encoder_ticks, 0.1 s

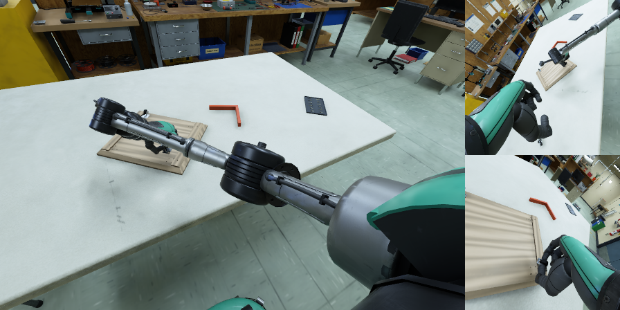R joints 66 -3 -55 53 5 -108 106, 610 -75 67, 2 -5 -100, 33 -94 5, 1, tips 18 35 106, 19 58 107, 6 45 63, -10 43 56, -22 42 51. L joints 57 58 -14 110 87 -96 -8, 471 269 333, 0 0 -100, -71 71 0, 17, tips 17 -24 106, 17 -70 108, 7 -44 74, -10 -40 66, -22 -40 59. Torso joints 234. Base. Head -27 40. Camera 134 -39 525, 59 -35 -73, -45 -89 6
2794,2018,1422,2651,2102,814,3250,1,18,35,106,19,58,107,6,45,63,-10,43,56,-22,42,51,2693,2708,1893,3299,3038,951,1954,17,17,-24,106,17,-70,108,7,-44,74,-10,-40,66,-22,-40,59,234,0,0,2048,1740,2503

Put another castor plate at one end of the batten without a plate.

2800,2023,1380,2634,2142,835,3278,0,18,40,103,19,53,104,6,45,63,-11,43,56,-22,42,51,2694,2708,1893,3299,3038,950,1955,17,17,-25,106,16,-70,108,7,-44,74,-10,-40,65,-22,-39,59,233,0,0,2048,1741,2503
